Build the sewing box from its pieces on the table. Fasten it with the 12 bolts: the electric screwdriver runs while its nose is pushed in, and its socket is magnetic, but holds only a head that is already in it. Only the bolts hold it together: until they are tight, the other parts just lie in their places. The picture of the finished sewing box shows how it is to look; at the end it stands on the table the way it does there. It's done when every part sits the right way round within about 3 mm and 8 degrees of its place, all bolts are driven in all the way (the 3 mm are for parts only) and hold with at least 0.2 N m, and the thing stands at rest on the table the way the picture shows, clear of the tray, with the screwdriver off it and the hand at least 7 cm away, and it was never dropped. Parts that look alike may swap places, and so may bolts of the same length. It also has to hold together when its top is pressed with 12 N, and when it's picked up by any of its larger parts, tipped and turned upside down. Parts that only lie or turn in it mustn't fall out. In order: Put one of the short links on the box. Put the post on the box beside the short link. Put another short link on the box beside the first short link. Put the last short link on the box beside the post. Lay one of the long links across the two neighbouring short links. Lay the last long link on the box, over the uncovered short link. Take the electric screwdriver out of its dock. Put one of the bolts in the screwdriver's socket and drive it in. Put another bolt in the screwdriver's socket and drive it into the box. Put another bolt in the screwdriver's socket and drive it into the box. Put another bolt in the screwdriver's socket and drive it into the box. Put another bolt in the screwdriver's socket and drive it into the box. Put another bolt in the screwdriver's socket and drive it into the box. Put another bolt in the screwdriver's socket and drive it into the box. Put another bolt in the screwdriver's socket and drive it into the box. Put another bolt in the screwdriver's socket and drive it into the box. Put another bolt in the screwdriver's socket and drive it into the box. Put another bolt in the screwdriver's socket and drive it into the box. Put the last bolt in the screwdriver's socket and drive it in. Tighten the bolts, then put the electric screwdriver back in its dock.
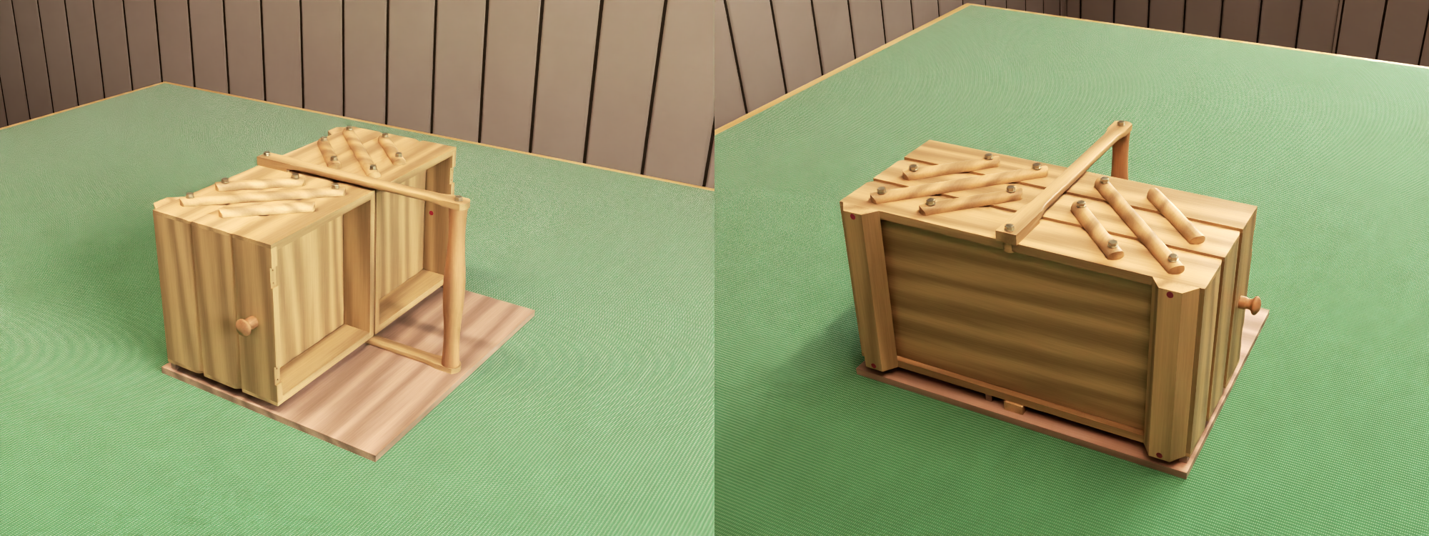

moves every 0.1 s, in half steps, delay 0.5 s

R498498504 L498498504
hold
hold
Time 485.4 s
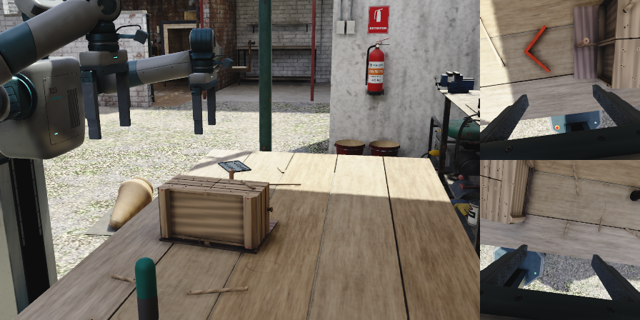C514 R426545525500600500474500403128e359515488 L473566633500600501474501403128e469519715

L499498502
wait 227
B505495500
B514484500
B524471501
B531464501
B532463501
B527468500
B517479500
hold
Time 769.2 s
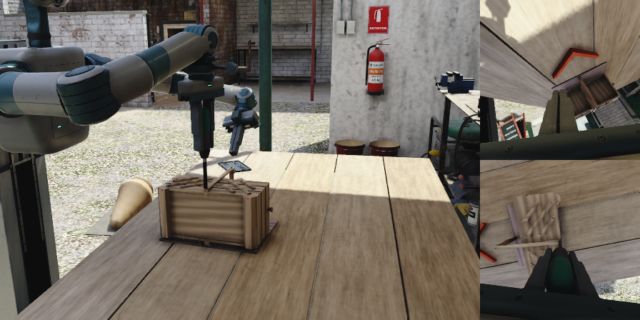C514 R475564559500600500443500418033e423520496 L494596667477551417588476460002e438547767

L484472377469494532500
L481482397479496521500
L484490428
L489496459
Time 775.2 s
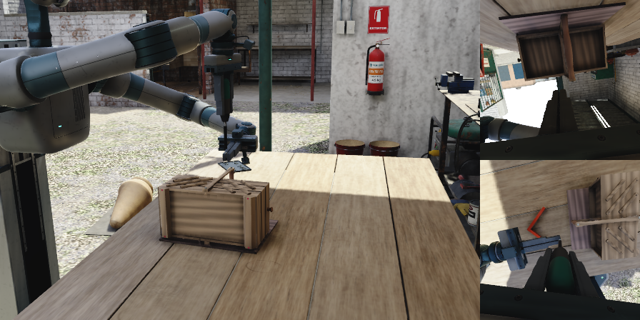C514 R488553624500600500443500418033e446498551 L489587624474507404596500474002e448567749

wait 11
R496502498
R499510497
R499518497
R499520497
R498518499
R496516498
R496516498
R495516496
R497514496
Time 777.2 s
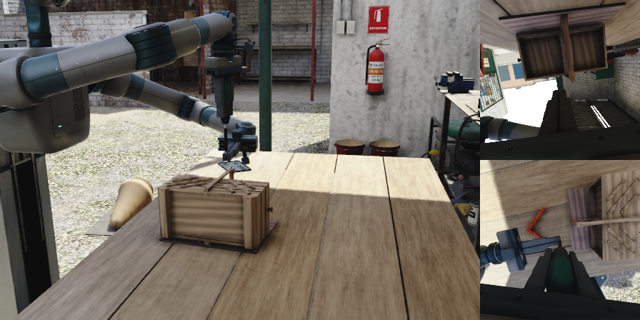C514 R489556624500600500443500418033e446500550 L489587624474507404596500474002e448567749

R499510497
hold
R497508501 L498490499
hold
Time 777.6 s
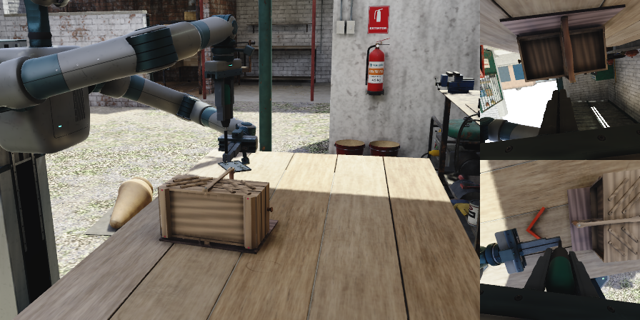C514 R489558624500600501443501418033e447501550 L489588624474508404596500474002e449566749

R496506500
R495504497
R496502498
R496498498
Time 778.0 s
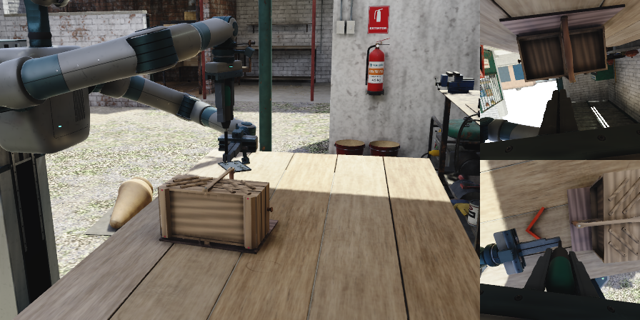C514 R489558624500600500443500418033e447501550 L489588624474508404596500474002e449566749

R496492498
R498492499
hold
R496498498
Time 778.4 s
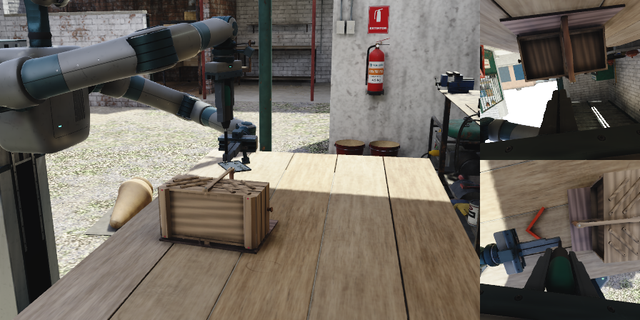C514 R489558624500600500443500418033e447501550 L489588624474508404596500473002e449566749

R496500498
hold
hold
hold
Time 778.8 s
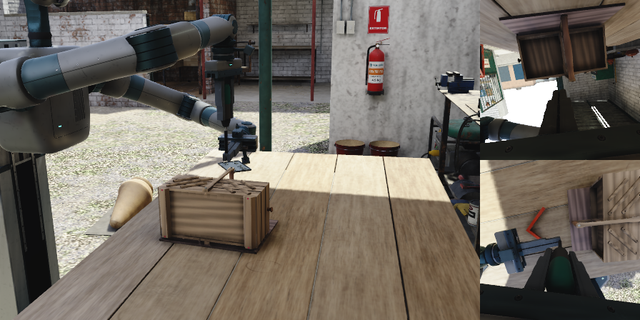C514 R489557624500600500443500418033e446500550 L489587624474507404596500473002e449566749

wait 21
L496496498500500500514
L496496498500500500507
hold
hold
L498500504
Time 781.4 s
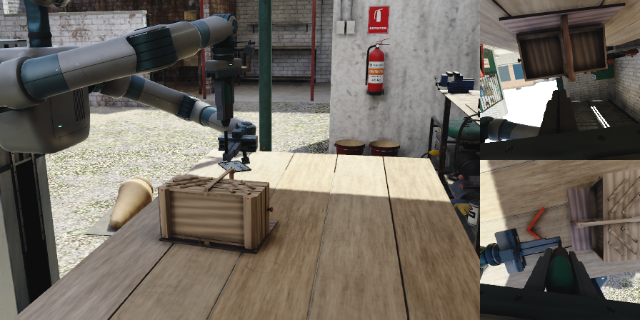C514 R489557624500600500443500418033e446500550 L489587624474507404596500474002e449566749

R498490499 L500500509
R500482491 L504500520
R501468474 L507500532
R507466444 L508504548504500495500
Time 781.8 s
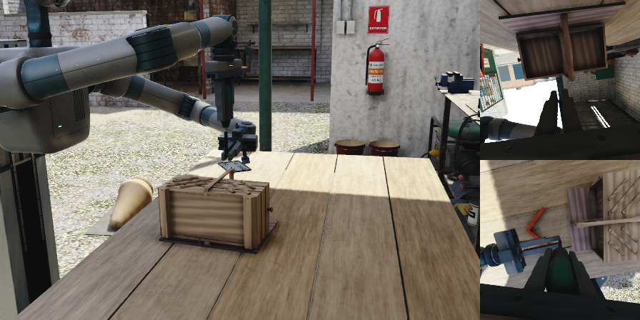C514 R489558624500600500443500418033e447501550 L489587623474507404596500474010e449566749

R514474411 L504508564512502488500
R519486383 L504518584525502476500
R523492366 L502526606534506466500
R523496362 L504534624542508458500
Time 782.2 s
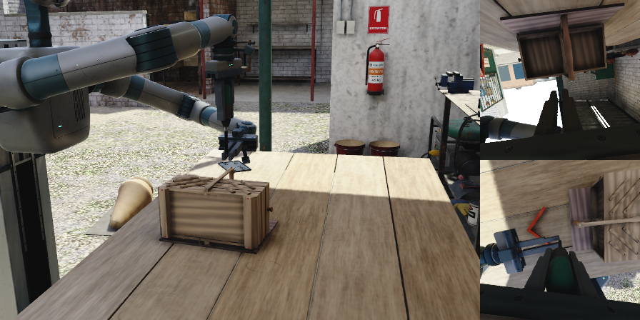C514 R489555622500600501443500418033e446500550 L490587627474507404596500474007e448566750

R523498362 L503538635548510457500
R522498364 L504538642550512456500
R524498363 L505536645550516456500
R525498361 L504536647551518458500
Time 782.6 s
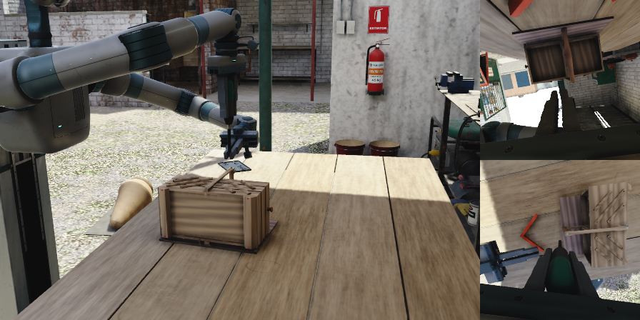C514 R492553607500600501443501418033e443500538 L491590638474520405596493472007e445560757

R528500360 L506538648551520460500e472446535
R527502362e471508446 L505538649552522461500
R526502364 L505536649551526463500
R521506383 L505532649552528465500
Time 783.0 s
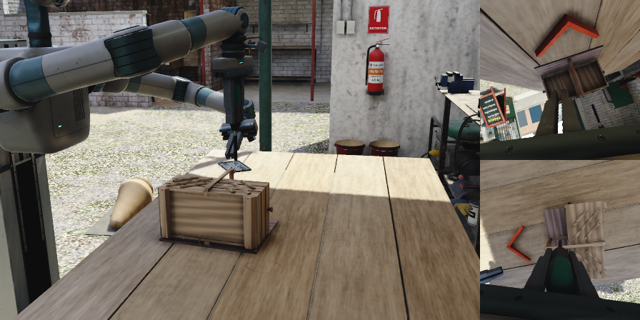C514 R497553583500600501443501418033e439501524 L492597664478553418589477461007e438548766

R513516413 L505532649553528468500
R507522445 L504532651555528469500
R502516472 L505532649556530472500
L507532650555532473500
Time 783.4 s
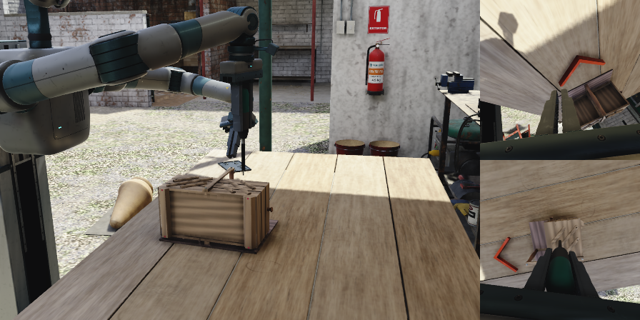C514 R502554563500600501443500418033e433503514 L493603685483575436579472446007e433540773

L507532650556532476500
L506546639552530481500
L506568616545526484500
L504580584532520489500
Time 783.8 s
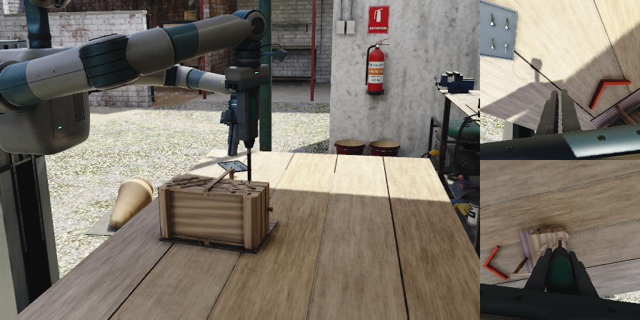C514 R504557552500600500443500418033e431505509 L494608709490592463565478427007e427535776

L501580547521512494500
L498562521
L497536505
hold
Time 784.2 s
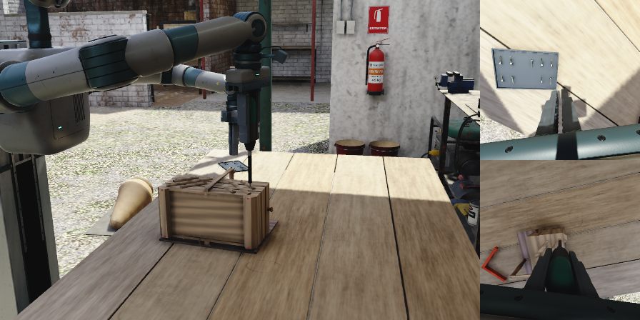C514 R504558551500600500443500418033e431505509 L496615732497600492550494413007e424534779

R496496500
hold
hold
hold
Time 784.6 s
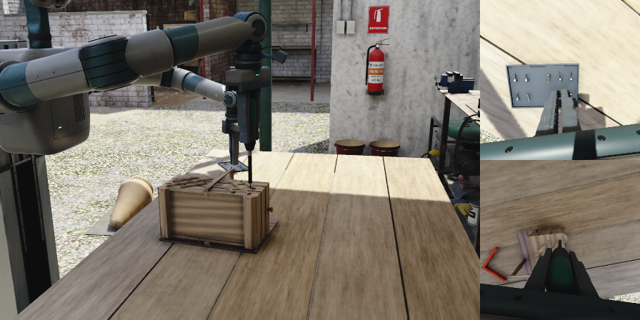C514 R504558551500600500443500418033e431505509 L496627739499600500545501411007e424537778

hold
hold
hold
hold
hold
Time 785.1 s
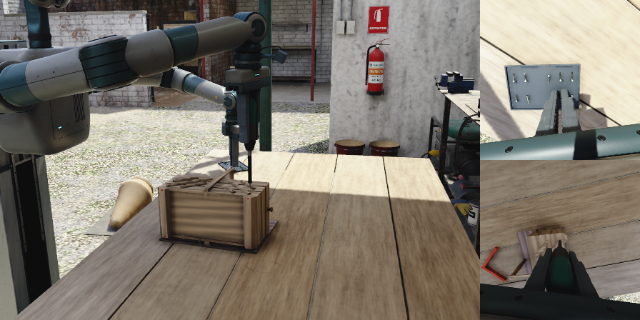C514 R504558552500600500443500418033e431505509 L496627739499600501545501411007e424537778

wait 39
R496498500 L498498499500502500500
R495500502 L498500499501506498500
R492504503 L500504500501510498500
R491504505 L501512498
R491504505 L501516498500506500500
L499512497
hold
hold
hold
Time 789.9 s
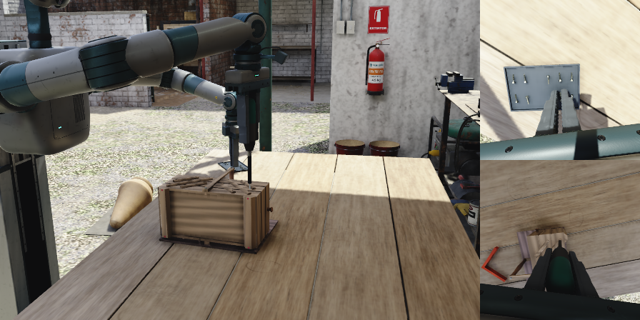C514 R503558552500600500443500418033e431506509 L496628739500600501542501409007e424537778

hold
hold
hold
hold
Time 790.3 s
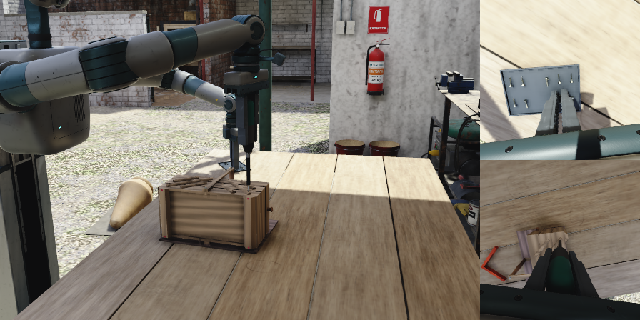C514 R503559553500600500443500418033e431506508 L496630738499600501540501408007e425538777

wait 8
R496498498
R496502498
R495506497
R495506497
R496506498
R496504498
R496504498
R498502499
R498502499
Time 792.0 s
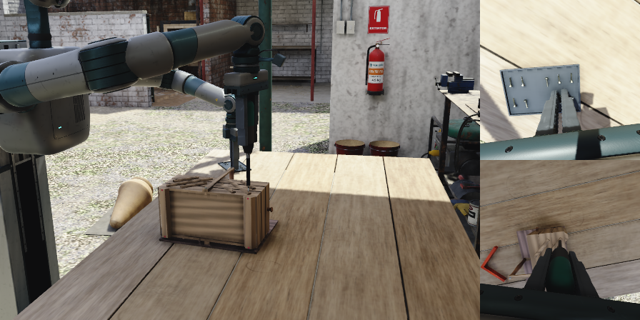C514 R503560553500600500443500418033e431507508 L496630738499600501540501408007e425538777

R496504498
R496504498
R496504498
R496504498
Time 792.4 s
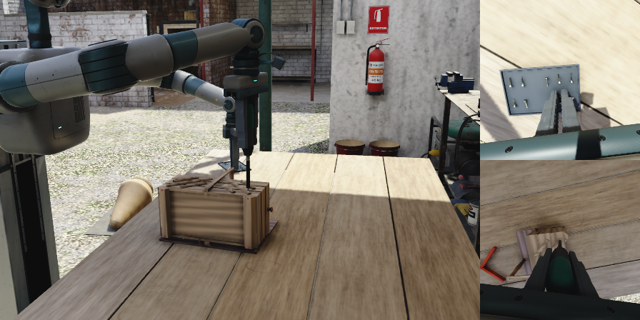C514 R503562552500600500443500418033e431508508 L496630738499600501540501408007e425538777

hold
hold
hold
hold
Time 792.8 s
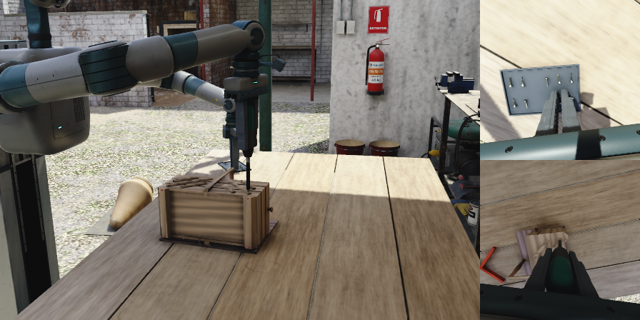C514 R503562552500600500443500418033e431508508 L496630739499600501540501408007e425538777

hold
Re507522503
hold
hold
hold
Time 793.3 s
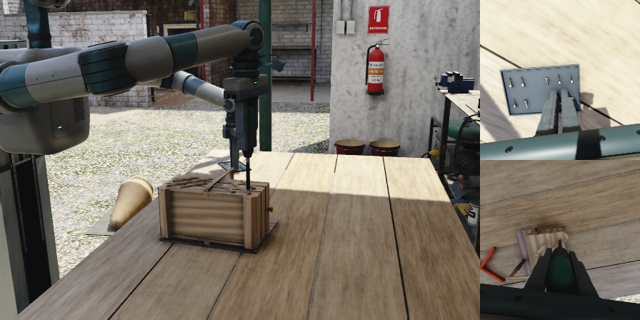C514 R503562553500600500443500418033e431508508 L496630739499600501540501408007e425538777

hold
hold
hold
hold
hold
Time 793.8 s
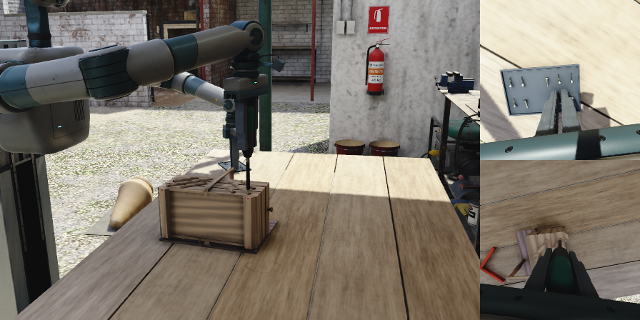C514 R503563552500600500443500418033e431510508 L496630738499600501540501408007e425538777

hold
hold
R496504498
R496506498
R496508498
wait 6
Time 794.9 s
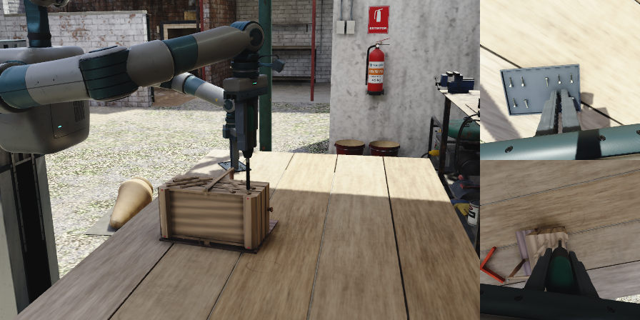C514 R502563553500600500443500418033e431511507 L496630739499600501540501408007e425538777

hold
R498506499
hold
R498508499
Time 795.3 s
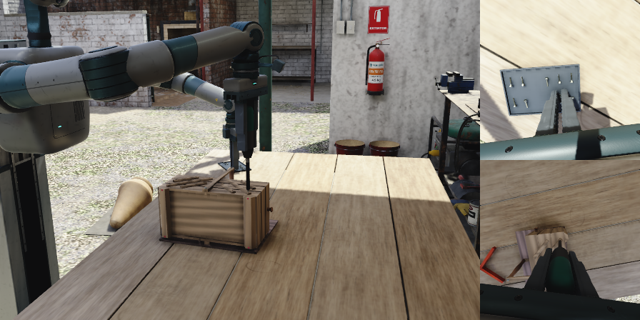C514 R502563553500600500443500418033e431511507 L496630739499600501540501408007e425538777

hold
hold
hold
R496508498
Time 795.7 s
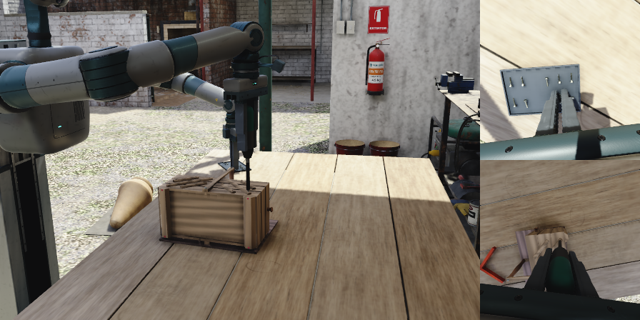C514 R503563553500600500443500418033e431511508 L496630738499600501540501408007e425538777

hold
hold
hold
hold
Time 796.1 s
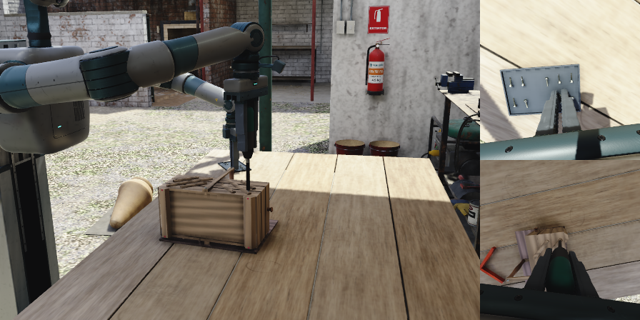C514 R503563553500600500443500418033e431511508 L496630739499600501540501408007e425538777

R498508499
hold
hold
hold
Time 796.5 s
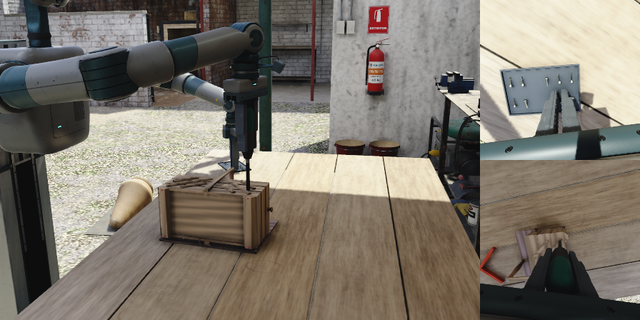C514 R502563553500600500443500418033e431511508 L496630739499600501540501408007e425538777

hold
R496508498
hold
hold
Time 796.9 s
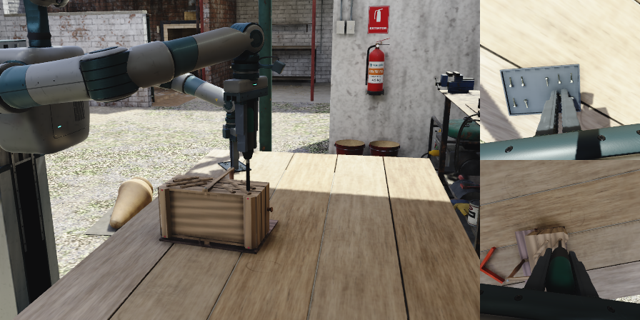C514 R503564553500600500443500418033e431511508 L496630738499600501540501408007e425538777

hold
hold
R498508499 L498498499
L498500499
